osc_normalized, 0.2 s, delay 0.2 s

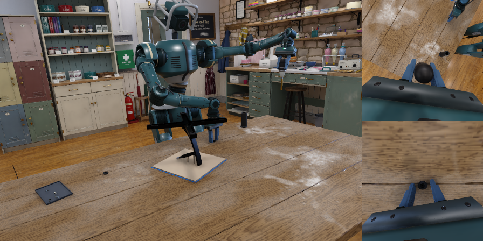R 370 17 15, 0 0 -100, 22 -98 0, 38. L 428 490 374, 12 -42 -90, -96 -29 0, 34. Base. Camera 1445 -784 515, -84 47 -27, 50 86 -6

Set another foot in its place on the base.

[0.000, 0.000, 0.000, 0.000, 0.000, 0.000, 0.82, 0.000, 0.000, 0.000, 0.000, 0.000, 0.000, 1.00, 0.000, 0.000, 0.000]
